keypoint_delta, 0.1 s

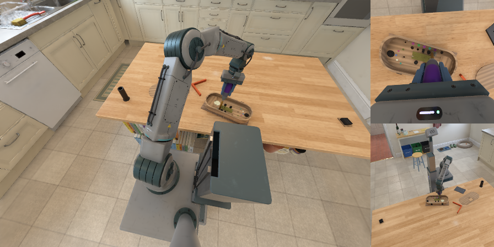R 238 518 532, -11 98 -19, -98 -8 17, 34. Base. Head -80 58. Camera 667, 0 85 53, 100 0 0

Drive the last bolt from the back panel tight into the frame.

R505500510486498494506499490 B500500500 E501500
